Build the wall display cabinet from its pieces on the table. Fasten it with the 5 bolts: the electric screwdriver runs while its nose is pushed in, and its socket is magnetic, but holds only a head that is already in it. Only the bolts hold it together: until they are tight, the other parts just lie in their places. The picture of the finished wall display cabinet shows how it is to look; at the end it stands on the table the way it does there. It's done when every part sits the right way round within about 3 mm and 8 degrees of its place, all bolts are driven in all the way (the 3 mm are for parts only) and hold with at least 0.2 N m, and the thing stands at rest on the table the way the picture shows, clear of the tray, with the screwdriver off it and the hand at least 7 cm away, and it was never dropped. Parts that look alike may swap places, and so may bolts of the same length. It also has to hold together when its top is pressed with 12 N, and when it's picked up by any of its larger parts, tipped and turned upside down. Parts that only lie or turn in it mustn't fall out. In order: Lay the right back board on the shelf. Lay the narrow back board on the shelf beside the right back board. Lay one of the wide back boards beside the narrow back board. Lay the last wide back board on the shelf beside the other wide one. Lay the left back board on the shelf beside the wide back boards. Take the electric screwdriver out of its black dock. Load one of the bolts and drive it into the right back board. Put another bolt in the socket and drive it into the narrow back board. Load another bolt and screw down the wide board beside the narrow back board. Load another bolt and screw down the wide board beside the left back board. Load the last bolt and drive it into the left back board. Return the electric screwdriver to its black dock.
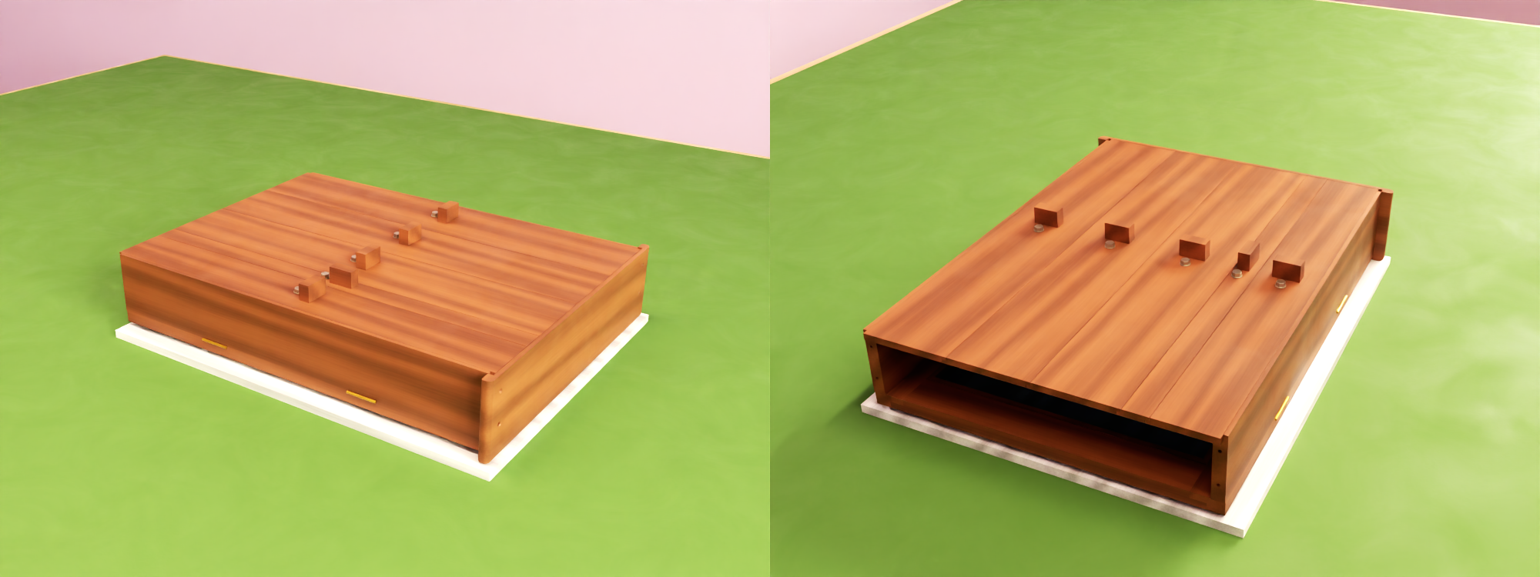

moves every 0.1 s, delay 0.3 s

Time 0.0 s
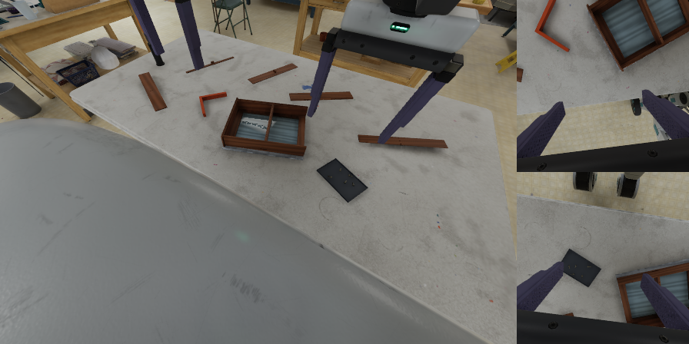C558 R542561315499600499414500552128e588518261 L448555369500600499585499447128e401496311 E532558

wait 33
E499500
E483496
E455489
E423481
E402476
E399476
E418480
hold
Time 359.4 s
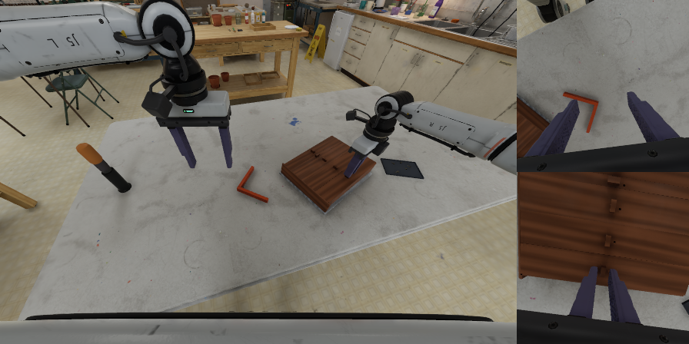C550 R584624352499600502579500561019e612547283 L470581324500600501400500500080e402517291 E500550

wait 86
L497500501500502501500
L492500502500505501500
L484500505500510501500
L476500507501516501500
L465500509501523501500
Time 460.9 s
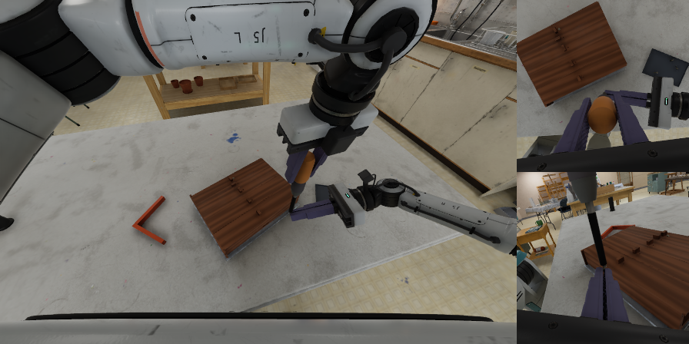C550 R523619306405529489500533594002e624568257 L521575310496599514594499534037e450514299 E500550

hold
L500499501
L500499501
R500500500505500500500
R500500501510500500500
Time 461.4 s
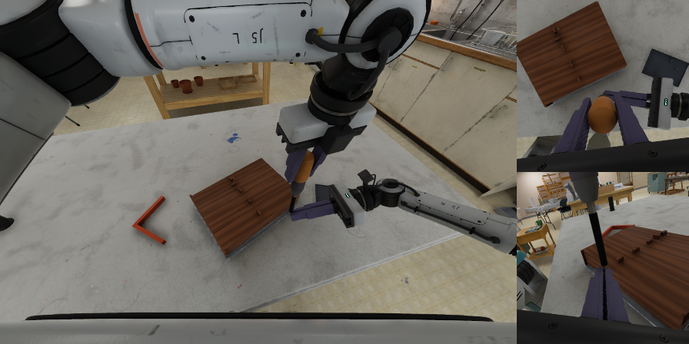C550 R523619306405529489500534594002e624568257 L521575310496599514594499534037e450514299 E500550

R500500502515500500500
R499500503517499500500e503497494
R499500502516499500500
R499500502515500500500 L500499499501499500500
R500500501510500501500 L499499499501484500500
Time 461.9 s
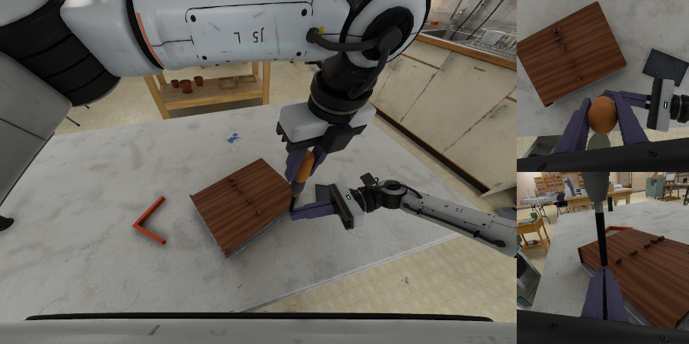C550 R523619307405530494500520598002e625567255 L521575310496599513594499534037e450514299 E500550

L499499499501465500500
R500500500500500500500 L499499499500452500500
R500500500 L498499498501446500500
L498499496501444500500
L499499496501443499500
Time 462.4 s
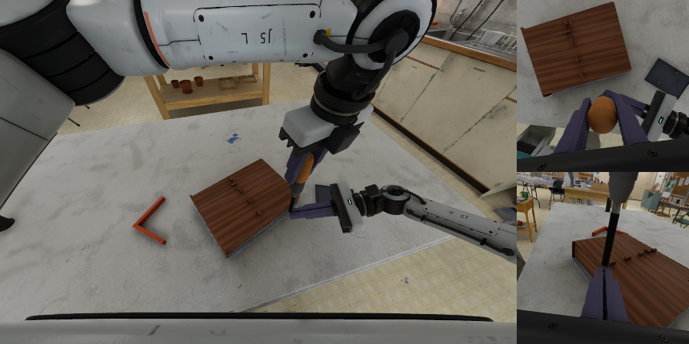C550 R523620308405530500499499600002e626568253 L520576310492599512582500557037e452513299 E500550

L500499497501445499500
L500499498501450500500
L500499499501482500500
L500499501500521500500
L501500502500545500500
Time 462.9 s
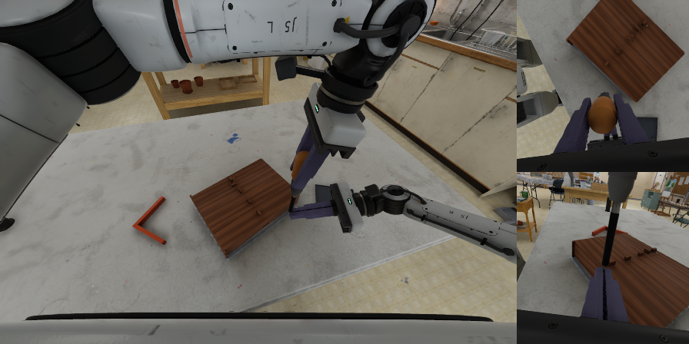C550 R523620308405531500500499600002e626568252 L520576308485599499492500600037e457512297 E500550

L501500502500554500500
L501499503500557500500
L501499503499558500500
L502500503499555501500
L503500502500551501500
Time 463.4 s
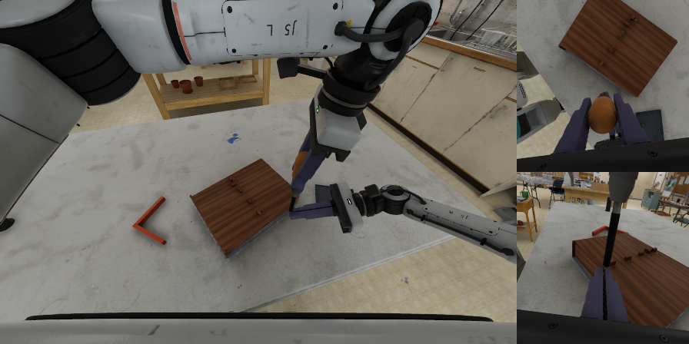C550 R523620308405531500499499600002e626568253 L520576309485599505527499596037e456513298 E500550

L502500501500534500500
L501500500500513500500
L500500500
hold
hold
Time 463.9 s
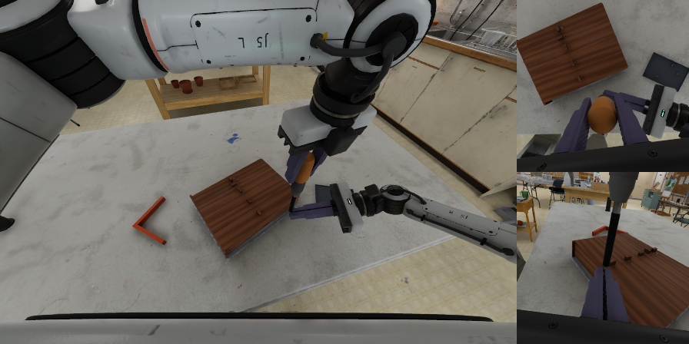C550 R523620308405531500499499600002e626568253 L521576310495599515593499536037e450515300 E500550

hold
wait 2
R500499500500500501509
hold
R499498500500500503500
R499498500500500507500
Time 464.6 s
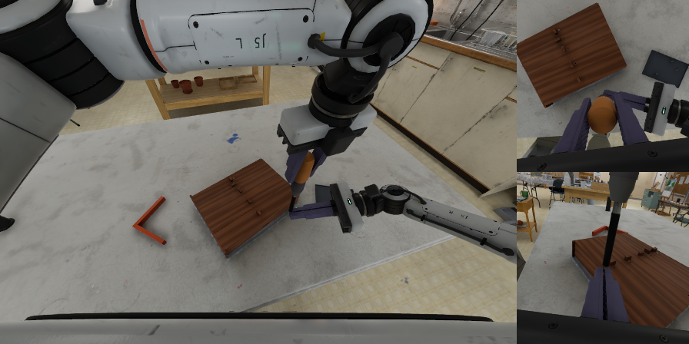C550 R523620308405531500499499600002e626568253 L521576310495599515594499534037e450515300 E500550

R498497500500500511500
R498498500500500514509
R498497500500500514500
R498497500500500513500
R498496500500500511500
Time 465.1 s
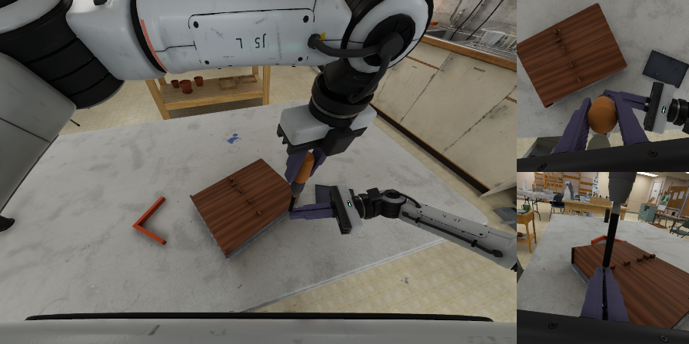C550 R522619308402519500499499600003e624571252 L521576310495599515594499534037e450515300 E500550

R498496500500500508500
R499497499
R499500499500500502500
hold
R500501500
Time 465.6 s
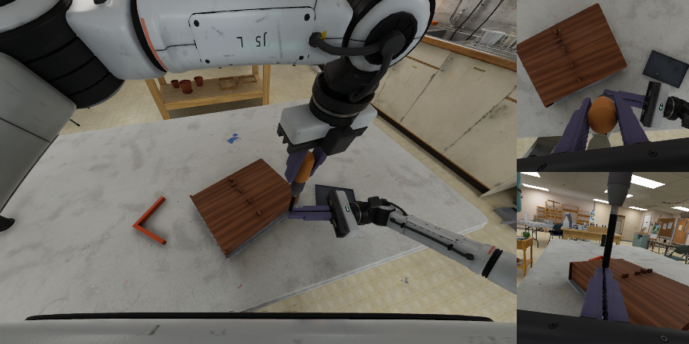C550 R521618308400499500500500600003e619580251 L521576310495599515594500534037e451515300 E500550

R500500500
hold
hold
hold
hold
hold
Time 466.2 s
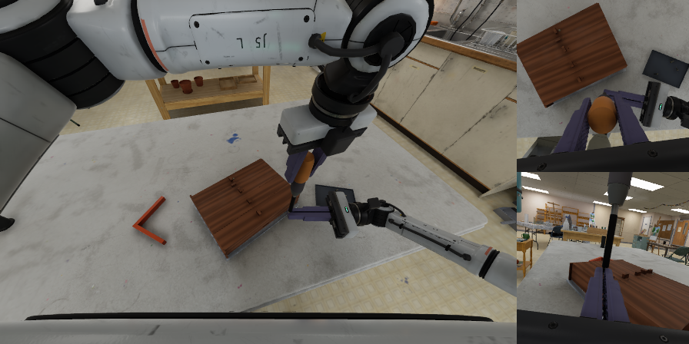C550 R521619308400499500500500600003e619581251 L521576310495599515594500534037e450515300 E500550

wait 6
R500499500500500500490
hold
hold
hold
L500499500
hold
L500498500
R500500499499500500500 L499496500
R500500499496500500500 L497493499
R500501499491500500500 L494492499
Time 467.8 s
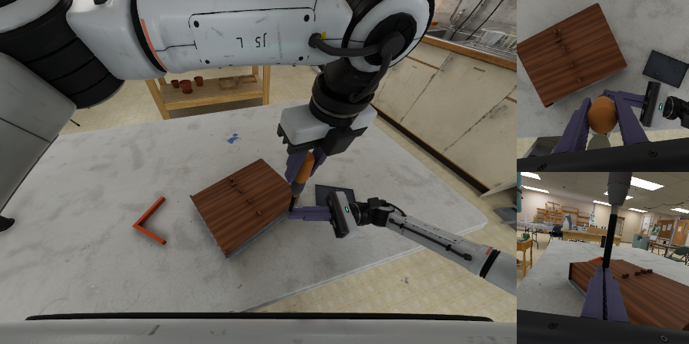C550 R521619308400499500500500600002e619581251 L521576310495599515594500534037e450515300 E500550

R500500499486500500500 L493493499
R500500498484500500500 L493493500
R500500498484500500500e503494503 L493493500
R500500498487500500500 L493494500
R500500499491500500500 L494496500
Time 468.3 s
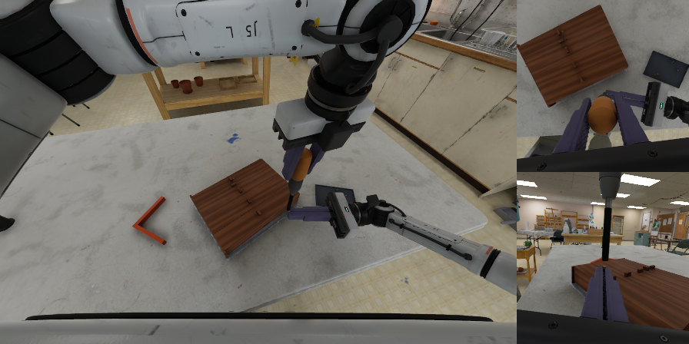C550 R521618308400498500499512599002e619580251 L519573310495599515594499534037e448514300 E500550

R500500499495500500500 L497498499
hold
hold
hold
hold
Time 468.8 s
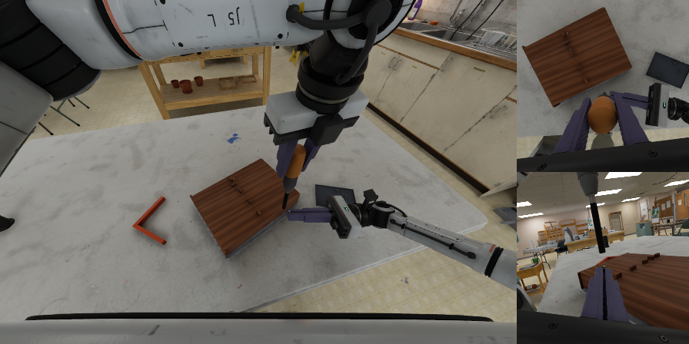C550 R521618307400498500499533594002e620578252 L516571310495599515594499534037e445513300 E500550

hold
R500500500499500500500
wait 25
L503500499
R499500500 L507502498
L509504498
L509504499
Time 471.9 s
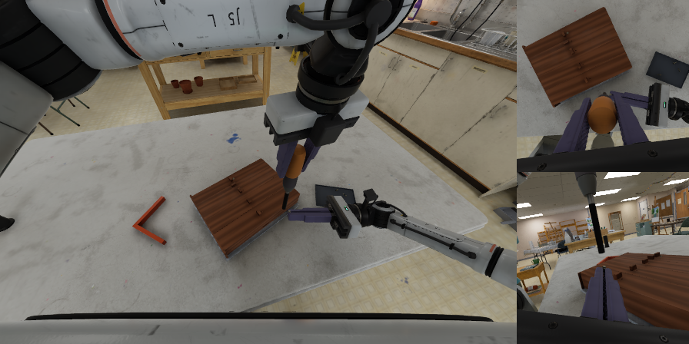C550 R521618307400498500499534594002e620578252 L516571310495599515594499534037e445513300 E500550

L506504500
L503505500
L502504500
L501503500
R500499500 L500502500
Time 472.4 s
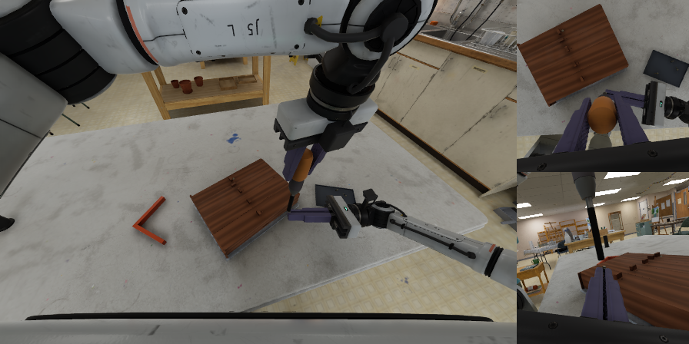C550 R521618307400498500499534594002e620578252 L519573309495599515594500534037e449514299 E500550

L499502499
L500501500
L501501500
hold
L500500501
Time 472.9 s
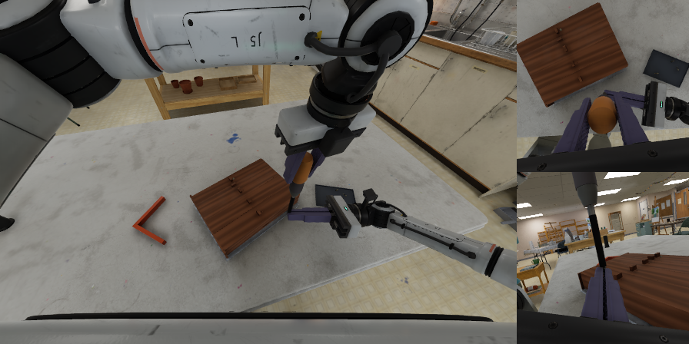C550 R521618307400498500499534594002e620578252 L520576310495599515594499534037e449515300 E500550

hold
R500499500 L500500502
L500500502
R500499500501500500500 L500500502
R500499500506500500500
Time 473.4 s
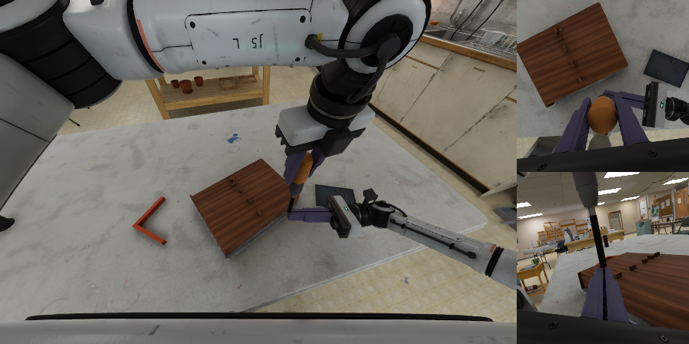C550 R521618307400499500500534594002e620578252 L520576310495599515594500534037e450515300 E500550

R500499500511500501500
R499499501515500501500
R499499502517500500500 L499500500
R499499502517499500500
R500499502515499501500 L500500500501498500500
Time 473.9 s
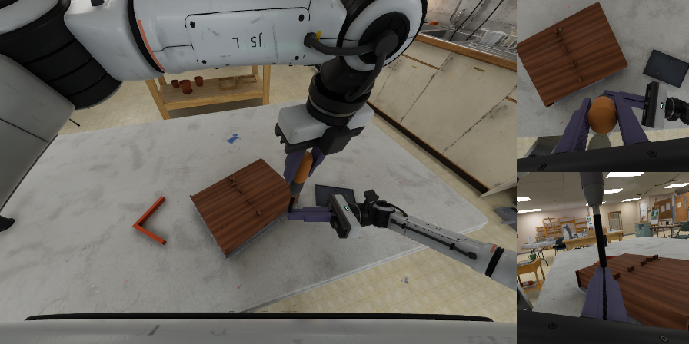C550 R521618307400499500500526597002e620579252 L520576310495599514594500534037e450515300 E500550

R500499501509500501500 L499500500500483500500e505495497
L498500499500464500500
L498500497500451500500
L498500497501446500500
L499500497501443500500
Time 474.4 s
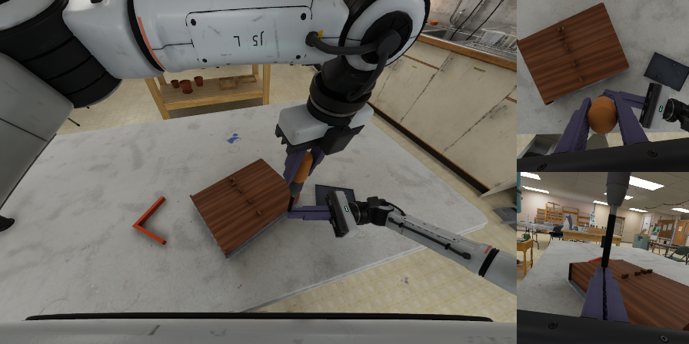C550 R521618308400499499499499600002e619580251 L520575310494599513590500544037e450514299 E500550

L499499496500443500500
L500499496501445500500
L501499497501452499500
L501499500500486499500
L500499502500524499500
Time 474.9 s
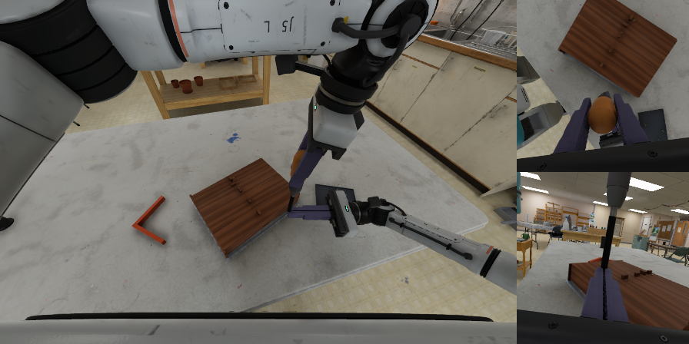C550 R521618308400498500500499600002e619580251 L519575309484599501510501599037e456512298 E500550

L501500503501547499500
L501500503501555499500
L502499504500557499500
L502499504500557500500
L503499503500555500500
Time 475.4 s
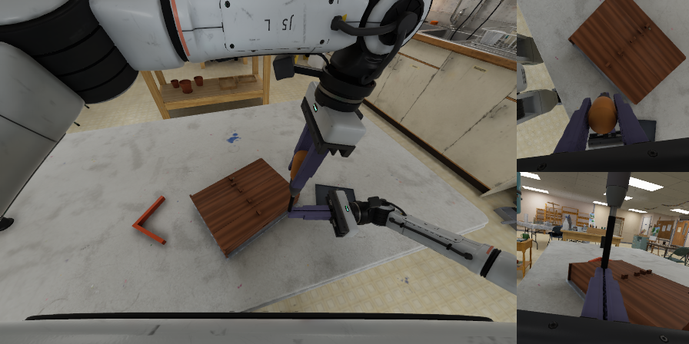C550 R521618308400498500500499600002e619580251 L519576308484599501508500600037e456512298 E500550

L503500501500550499500e486501504
L502500501500532499500
L501500500500512500500
hold
hold
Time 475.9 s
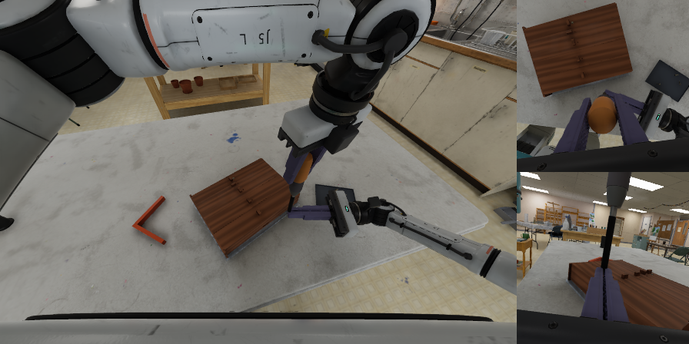C550 R521618308400499500500499600002e619580251 L520576310494599514590499544037e450514299 E500550

hold
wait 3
R500499500500500500509
hold
hold
hold
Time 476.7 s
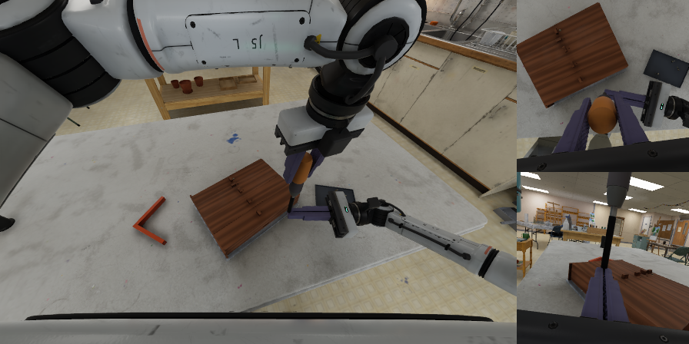C550 R521619308400499500500499600002e619581251 L520576310495599514594500534037e450515300 E500550

hold
R500499500500500501509
hold
R500498500
hold
R500497500
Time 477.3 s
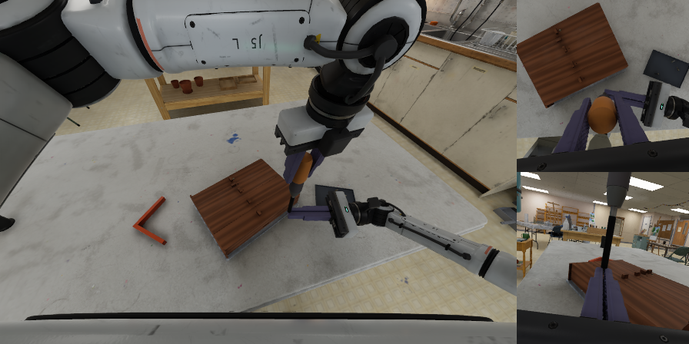C550 R521619308400498500500500600003e619581251 L520576310495599514594500534037e450514300 E500550

R500498500
R499500500
R499501500
R500501500500500500500
hold
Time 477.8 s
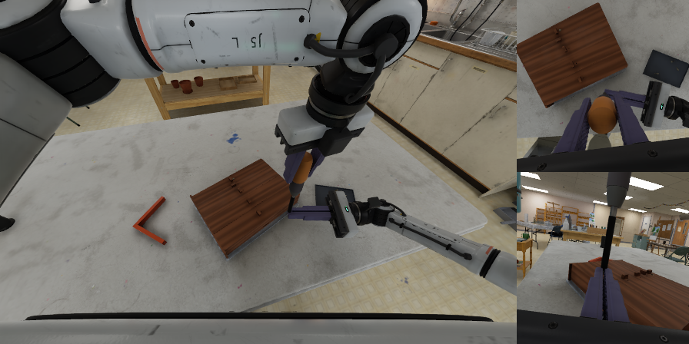C550 R521618308400499500500500600003e619580251 L520576310495599514594499534037e449514300 E500550

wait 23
R499500500500500500514
R499500500500500500510
hold
R500500500
hold
hold
hold
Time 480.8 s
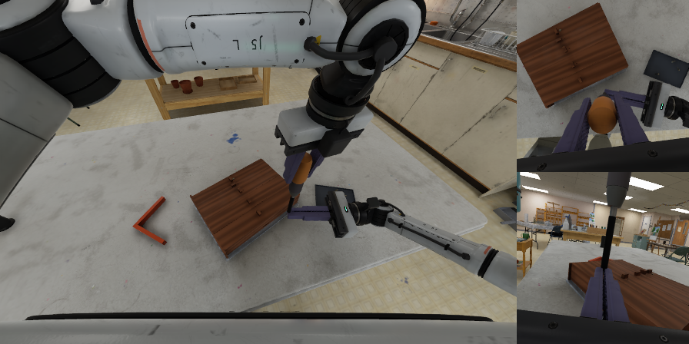C550 R521619308400499500500500600007e618581251 L520577310495599515594500534037e450515300 E500550

hold
R501500499
R503500499
R505500500499500499505
R510501502496500498500
R514502503492500497503
R517503504486501495500
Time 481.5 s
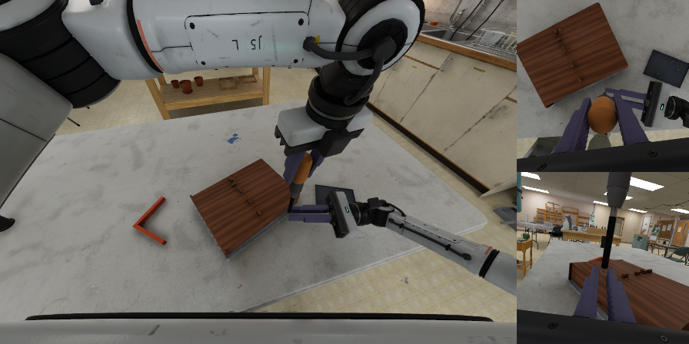C550 R522619308400499500500500600013e619581251 L520577310495599514594499534037e449515300 E500550

R518504505481502492500 L500498499
R517505507475503490500
R516506509471504488503 L500497500
R514507510469505488500 L499496501
R514507510469507488504 L497496502
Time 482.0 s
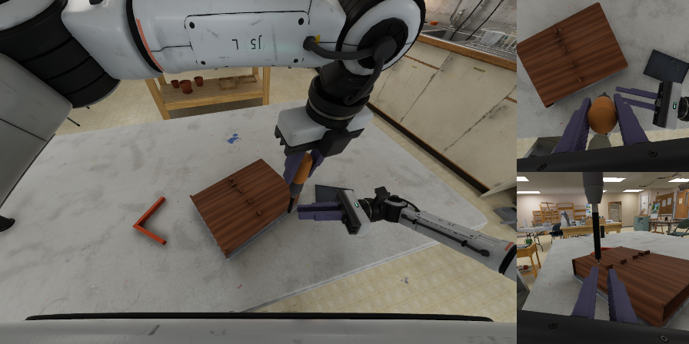C550 R530620310400509501503524597016e622575251 L520576310495599514594499534037e449515300 E500550

R515506510469509487500e507479508 L495496505
R515505511470511487505 L493496507
R515505511470512487500 L491496508
R515506509471513488500 L490496509
R515506510472515488500 L488497510
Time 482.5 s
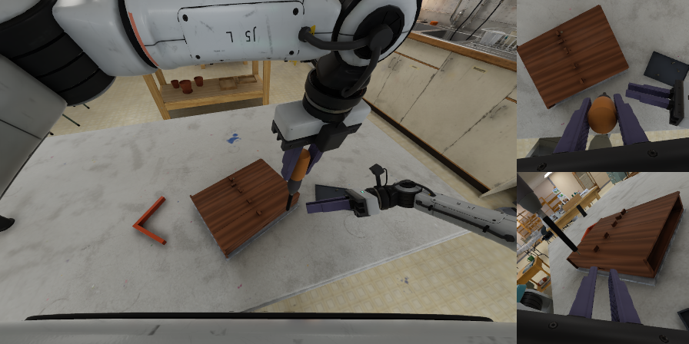C550 R538623316405533501525570566021e626565255 L518575312495599514594499534037e448514300 E500550

R515506510472516487503 L486497511
R515506510473518487500 L484498514
R515506510474519487500 L482498516
R515506510475520488500 L481499517
R515506510476521488503 L480499517
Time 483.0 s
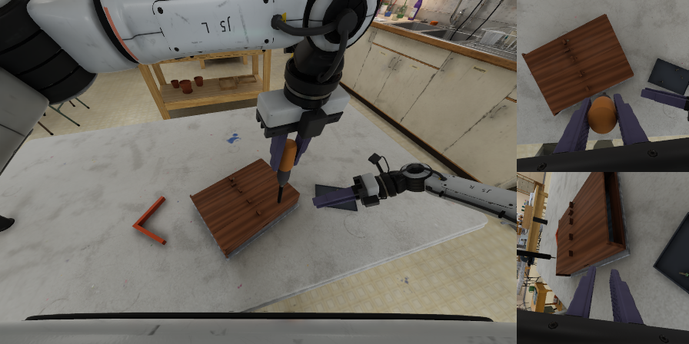C550 R546626321417555502555583512024e627557259 L512573317496599515594499534037e443514300 E500550

R515506509477523488500 L480499517
R516505509478524488500e497485510 L481498517
R516505510479525488500 L480498517
R516505511480526487500 L479499518
R516506510481526487500 L479502518
